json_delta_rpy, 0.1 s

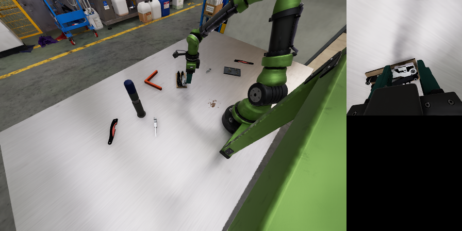R 372 -20 57, 0 1 -100, -64 77 1, 53. Camera 29 451 532, 38 -38 -84, -70 -71 0

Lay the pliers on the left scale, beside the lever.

{"arm": {"position": {"x": -2.1, "y": 11.1, "z": 9.6}, "rotation": {"roll": -0.2, "pitch": -0.2, "yaw": 4.0}}}
